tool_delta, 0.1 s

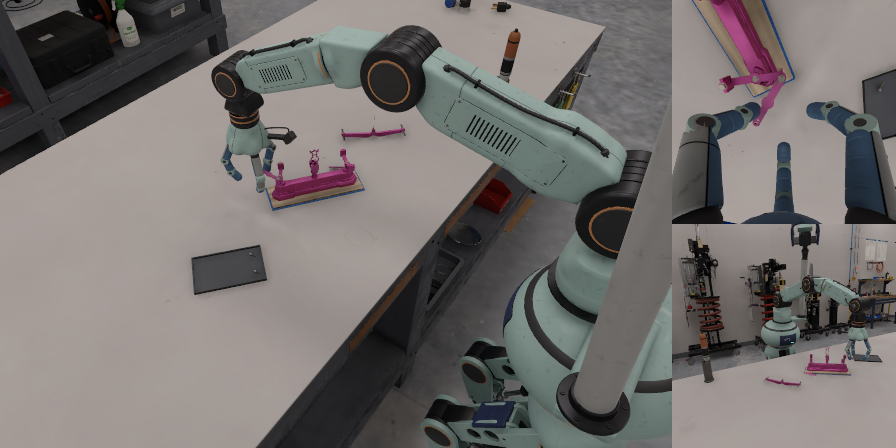R -187 749 859, 0 100 0, -60 0 -80, 60, tips 0 -38 147, 33 19 146, -33 19 146. Base. Camera 836, 0 73 69, 100 1 0

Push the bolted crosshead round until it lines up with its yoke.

R500505500499500500485t500514497i500500500m500500500 B500500500
